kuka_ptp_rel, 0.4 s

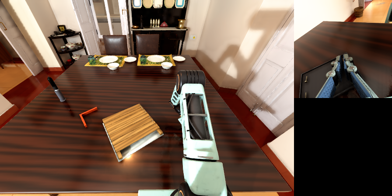R joints 4 63 -3 87 -37 81 -22, 378 -217 23, -67 -56 -49, -64 77 0, 6. Torso joints 305. Base. Camera 4 134 690, 75 -1 -66, -1 -100 0

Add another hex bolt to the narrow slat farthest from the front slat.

PTP_REL {A1 0.96, A2 -7.33, A3 2.13, A4 3.38, A5 1.43, A6 0.69, A7 -4.86}
GRIP(0.5)
